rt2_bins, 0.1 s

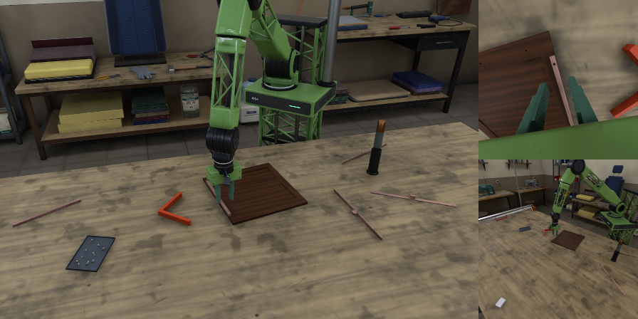R 800 149 49, 0 0 -100, 81 -59 0, 36. Base. Camera 1756 775 874, -74 -44 -50, -51 86 -1

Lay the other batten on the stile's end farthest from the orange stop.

0 128 128 131 128 128 128 167 128 128 128
